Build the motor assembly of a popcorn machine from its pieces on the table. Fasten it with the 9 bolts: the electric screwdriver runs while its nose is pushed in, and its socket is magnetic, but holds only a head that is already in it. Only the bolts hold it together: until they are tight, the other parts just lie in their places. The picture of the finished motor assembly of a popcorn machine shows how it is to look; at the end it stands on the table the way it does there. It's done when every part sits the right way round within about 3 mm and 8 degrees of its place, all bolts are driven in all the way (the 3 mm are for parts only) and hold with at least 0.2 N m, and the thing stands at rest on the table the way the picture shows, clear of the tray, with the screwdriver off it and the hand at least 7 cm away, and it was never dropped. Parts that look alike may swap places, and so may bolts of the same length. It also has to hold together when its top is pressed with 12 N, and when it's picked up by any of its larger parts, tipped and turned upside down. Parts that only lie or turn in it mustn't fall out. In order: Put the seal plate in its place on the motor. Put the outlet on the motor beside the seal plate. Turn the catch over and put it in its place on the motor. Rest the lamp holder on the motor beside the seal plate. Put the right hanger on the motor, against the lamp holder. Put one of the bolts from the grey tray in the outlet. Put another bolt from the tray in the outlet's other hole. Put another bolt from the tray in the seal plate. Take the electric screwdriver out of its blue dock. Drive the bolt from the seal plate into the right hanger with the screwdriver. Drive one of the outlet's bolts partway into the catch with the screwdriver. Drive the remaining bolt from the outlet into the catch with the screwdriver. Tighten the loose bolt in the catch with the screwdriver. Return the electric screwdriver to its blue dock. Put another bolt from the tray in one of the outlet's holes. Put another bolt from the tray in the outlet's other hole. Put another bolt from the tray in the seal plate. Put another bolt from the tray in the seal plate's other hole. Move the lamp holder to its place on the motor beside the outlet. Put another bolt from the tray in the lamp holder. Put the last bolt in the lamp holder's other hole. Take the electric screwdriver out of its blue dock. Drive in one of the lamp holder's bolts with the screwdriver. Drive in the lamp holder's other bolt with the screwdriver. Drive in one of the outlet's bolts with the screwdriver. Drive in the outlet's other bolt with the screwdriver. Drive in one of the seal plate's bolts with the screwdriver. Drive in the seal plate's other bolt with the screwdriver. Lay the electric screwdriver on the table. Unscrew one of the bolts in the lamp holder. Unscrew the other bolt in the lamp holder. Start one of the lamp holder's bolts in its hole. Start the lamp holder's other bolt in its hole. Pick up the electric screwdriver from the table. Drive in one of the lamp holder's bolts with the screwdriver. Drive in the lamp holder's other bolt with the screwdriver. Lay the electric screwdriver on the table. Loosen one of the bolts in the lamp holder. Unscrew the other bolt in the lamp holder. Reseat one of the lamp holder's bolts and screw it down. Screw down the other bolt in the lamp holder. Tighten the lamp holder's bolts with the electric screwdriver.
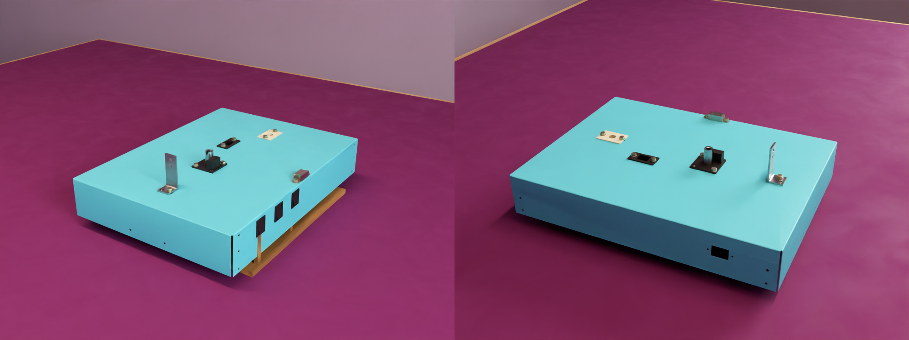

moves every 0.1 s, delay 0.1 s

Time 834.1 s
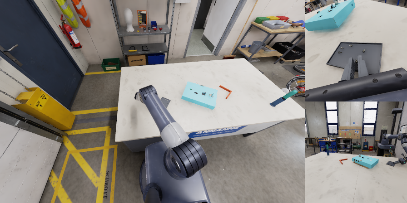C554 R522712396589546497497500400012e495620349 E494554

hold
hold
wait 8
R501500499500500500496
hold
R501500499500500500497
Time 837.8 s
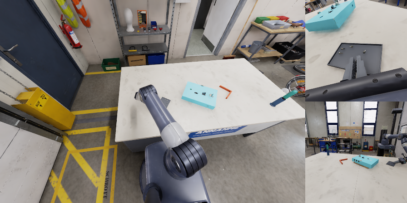C554 R522710397589546498498500400006e495619349 E494554

R512468502504506505500
R521466503507509507500
R530466504509511510500
R537471505511514512500
R539479505512516513500
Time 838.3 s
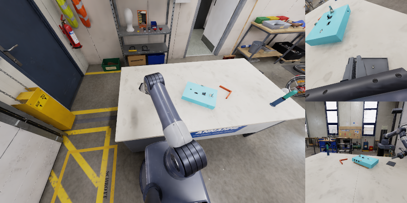C554 R535692399579560490478512403006e507594350 E494554

R540485506513516513500
R542488507513517514500
R543489507513517515500
R542490507514517515500
R541491507514517514500
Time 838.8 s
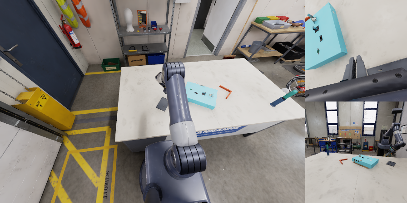C554 R558685403556582486444525421006e529579349 E494554

R542492506514517515500
R541495506513517515500
R540497507513517514500
R540500508514517514500
R542501508514517515500
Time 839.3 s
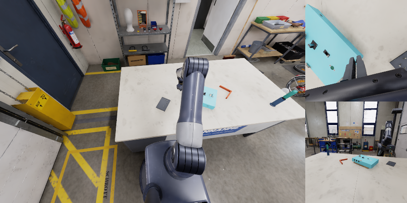C554 R580684407527596496416522451006e551574344 E494554

R543502510513517515500
R544503512513516514500
R543504511513515512500
R539504509511513510500
R534505508509511509500
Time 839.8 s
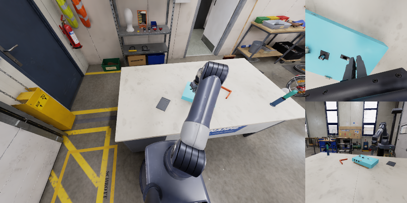C554 R601685412506599513402508480006e567578342 E494554

R529506507507508508500
R520508505505505505500
R511511504503503502500
R504509503
hold
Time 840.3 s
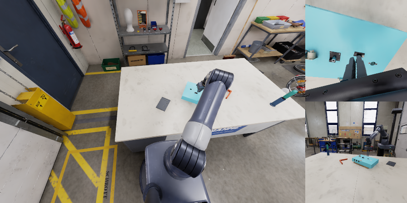C554 R613691416497597522400499492006e578587341 E494554

hold
R499499499
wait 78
R500500499
R500502499
R500504498
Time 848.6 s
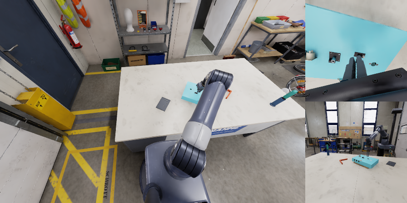C554 R613692416498597522400500492006e578588341 E494554

R500505498
R500505499
R499504500
R499503500
R500503499
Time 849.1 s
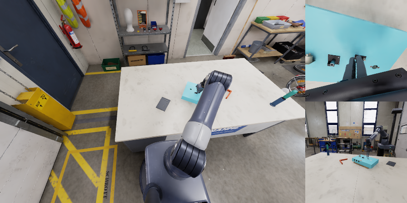C554 R613695416498597522400500492006e579590342 E494554

R501502499
R501502499
hold
hold
hold
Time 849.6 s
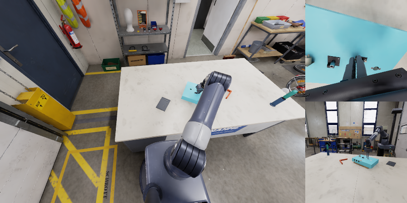C554 R613696416498597522400500492006e579591342 E494554

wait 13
R500500499
R500501498
R500501498
R500501498
R499501499
R499501499
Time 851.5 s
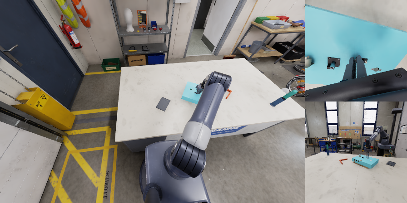C554 R613697416498597522400500492006e579592342 E494554

R499501500
hold
R500500499
R500500498
hold
